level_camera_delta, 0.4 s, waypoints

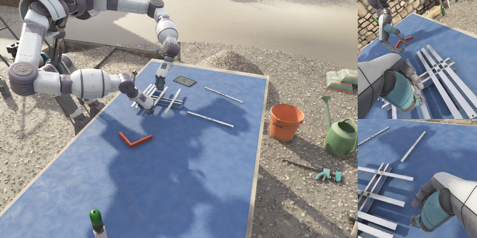R -187 887 1314, -18 82 54, 88 38 -28, 18, tips 21 39 153, 33 79 155, 9 78 154. L -100 889 1567, -2 100 2, 34 -1 94, 12, tips 21 -42 153, 33 -74 155, 9 -74 154. Base. Camera 968, 1 59 81, 100 -2 0

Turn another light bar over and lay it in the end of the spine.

R502513510500500500482t502515496i499490497m500491497 L509504534503445515501t500500500i500500500m500500501 B500500500
